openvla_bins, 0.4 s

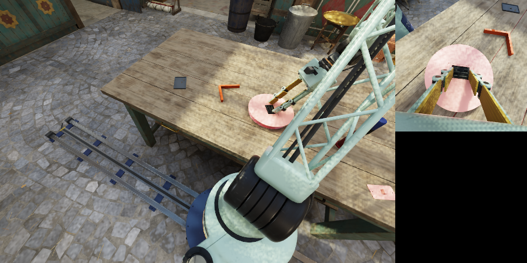R 412 -141 816, -53 50 69, -5 -83 56, 53. Base. Camera 664, 0 -56 -83

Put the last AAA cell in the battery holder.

122 128 127 128 128 128 68 128 128 128
